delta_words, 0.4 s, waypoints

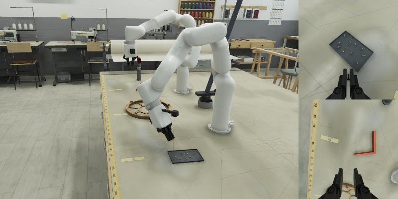R -141 414 1906, 0 100 0, 89 0 45, 24. L 108 571 1027, 48 80 -37, -61 0 -80, 6. Camera 645, 1 35 93, 100 -2 0

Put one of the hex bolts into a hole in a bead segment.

R right 0 L left 29 up 16 away 89 tipaway 18 cw 8 tipleft 20 close 6
